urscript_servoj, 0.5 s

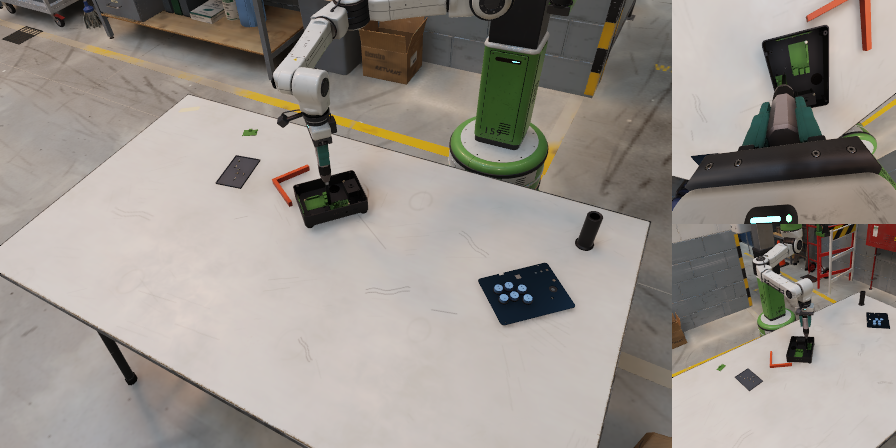R joints 70 88 -97 76 -90 83 52, 813 -276 989, 0 0 -100, -72 -70 0, 33. Torso joints 470. Base. Camera 1725 373 1897, -56 -39 -73, -49 87 -9
servoj([1.2224, 1.5346, -1.6869, 1.3190, -1.5765, 1.4539, 0.9013])
rq_move(166)
set_torso([0.470])
set_base([0.000, 0.000, 0.0000])

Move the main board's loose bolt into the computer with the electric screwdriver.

servoj([1.2228, 1.5345, -1.6878, 1.3197, -1.5751, 1.4489, 0.4795])
rq_move(255)
